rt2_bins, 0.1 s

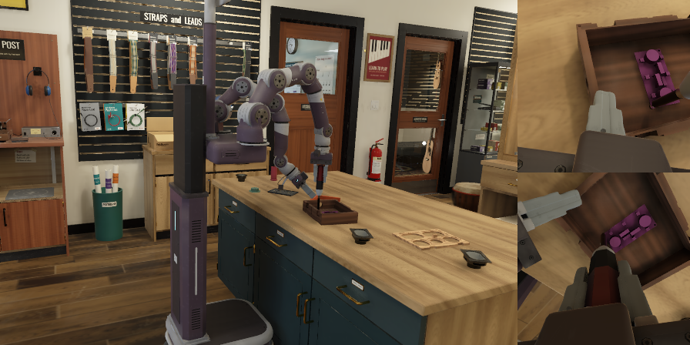R 431 -134 171, 0 0 -100, 79 -61 0, 31. L 448 -53 77, 60 -37 -71, -53 -85 0, 0. Base. Camera -629 -1669 554, 43 88 -19, 90 -43 3

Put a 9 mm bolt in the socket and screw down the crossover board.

0 127 127 128 128 128 128 254 128 129 126 128 128 128 255 128 128 128
